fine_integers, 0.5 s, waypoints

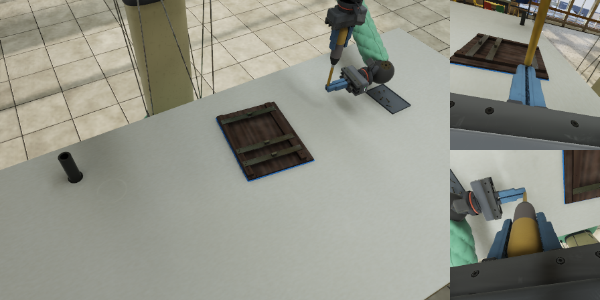R 705 335 296, 0 0 -100, -13 -99 0, 35. L 706 344 115, -17 -98 -9, -98 17 0, 2. Base. Camera 1433 -460 966, -58 30 -76, 47 88 -1
70462,33518,29611,31332,-2025,-64,3480,70634,34420,11500,11424,-13556,10384,226,0,0,0

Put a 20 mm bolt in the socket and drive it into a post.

70345,33638,28982,31327,-2033,-61,2461,70649,34437,11608,11397,-13539,10403,480,-4,-7,3
